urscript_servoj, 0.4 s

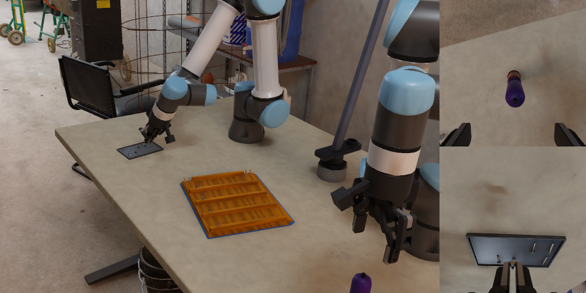R joints -5 9 136 155 122 74, 479 -447 832, 8 -54 -84, 99 15 0, 6. L joints -34 0 97 98 90 -49, 543 581 1056, 0 0 -100, -26 -97 0, 85. Camera 1157 988 1547, -51 -75 -43, -83 55 4
servoj([-0.0817, 0.1656, 2.3796, 2.7000, 2.1316, 1.2954]) # right
rq_move(237) # right
servoj([-0.5882, 0.0026, 1.7008, 1.7061, 1.5714, -0.8488]) # left
rq_move(0) # left

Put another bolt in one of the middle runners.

servoj([-0.0041, 0.0262, 2.3399, 2.3976, 1.9002, 1.4855]) # right
rq_move(254) # right
servoj([-0.5876, 0.0047, 1.6975, 1.7011, 1.5729, -0.8483]) # left
